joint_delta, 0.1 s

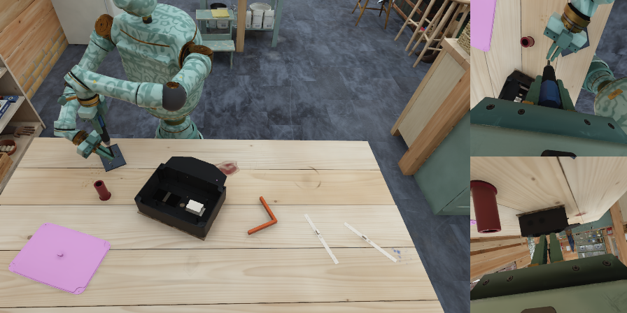R joints 51 18 -54 79 119 -75 134, 480 48 135, -15 86 -49, -99 -17 0, 7. L joints 107 22 -87 93 139 -118 46, 480 65 316, -1 -1 -100, -91 -41 1, 27. Torso joints 321. Base. Camera 946 849 1083, -59 -28 -76, -48 88 4

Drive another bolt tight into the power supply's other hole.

R505518505511517483494501 L511544494530510501515473 B500500500
